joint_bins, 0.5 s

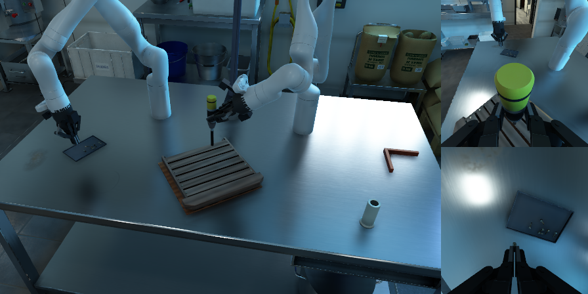R joints -27 34 10 102 -15 50 -53, 438 -544 104, 0 13 -99, -99 16 2, 2. L joints 13 26 3 111 -66 65 -49, 413 6 258, -12 -80 -58, -99 15 0, 31. Camera 1415 218 914, -78 -15 -61, -19 98 0

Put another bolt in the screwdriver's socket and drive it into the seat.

106 132 99 115 124 151 193 0 164 135 122 89 118 93 70 1
